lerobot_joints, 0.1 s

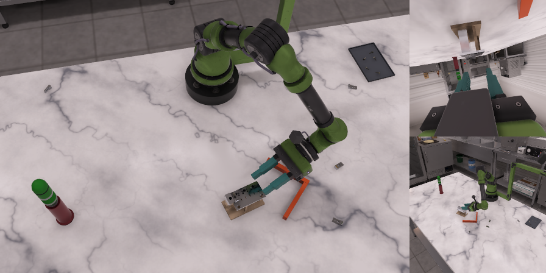R joints -13 44 26 106 -116 115 -66, 413 43 109, 31 -88 -36, 94 34 0, 39. Camera 816 -187 1096, -49 10 -86, 20 98 0
{"j1.pos": -13.4, "j2.pos": 44.2, "j3.pos": 26.4, "j4.pos": 105.9, "j5.pos": -115.8, "j6.pos": 114.8, "j7.pos": -66.2, "grip.pos": 42}

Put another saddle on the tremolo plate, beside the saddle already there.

{"j1.pos": -6.0, "j2.pos": 39.9, "j3.pos": 36.0, "j4.pos": 105.4, "j5.pos": -108.7, "j6.pos": 104.6, "j7.pos": -69.2, "grip.pos": 42}
